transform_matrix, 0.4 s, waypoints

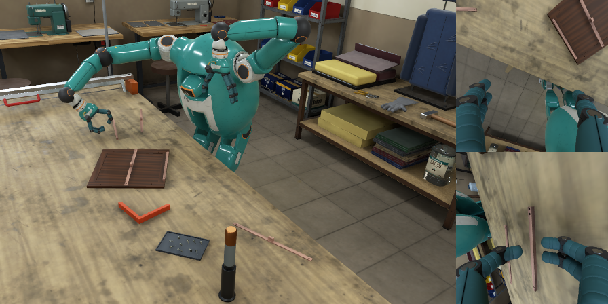R 421 -306 47, -57 38 -73, 61 -41 -68, 26, tips 0 -22 130, 12 21 131, -12 21 130. L 330 290 340, 0 0 -100, 0 -100 0, 126, tips 0 75 145, 12 -74 147, -12 -74 147. Base. Camera 1532 1219 890, -72 -52 -47, -61 79 5
right matrix: 0.559 0.606 -0.566 0.421 0.829 -0.409 0.380 -0.306 -0.001 -0.682 -0.732 0.047; gripper: 0.026; thumb: 0.000 -0.022 0.130; index: 0.012 0.021 0.131; middle: -0.012 0.021 0.130
left matrix: 1.000 0.000 -0.004 0.330 0.000 -1.000 -0.001 0.290 -0.004 0.001 -1.000 0.340; gripper: 0.126; thumb: 0.000 0.075 0.145; index: 0.012 -0.074 0.147; middle: -0.012 -0.074 0.147
base: 0.000 0.000 0.000

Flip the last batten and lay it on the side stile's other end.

right matrix: 0.558 0.627 -0.543 0.422 0.830 -0.426 0.361 -0.308 -0.005 -0.652 -0.758 0.047; gripper: 0.034; thumb: 0.000 -0.026 0.130; index: 0.012 0.025 0.131; middle: -0.012 0.025 0.130
left matrix: 1.000 0.000 -0.001 0.329 0.000 -1.000 -0.002 0.289 -0.001 0.002 -1.000 0.340
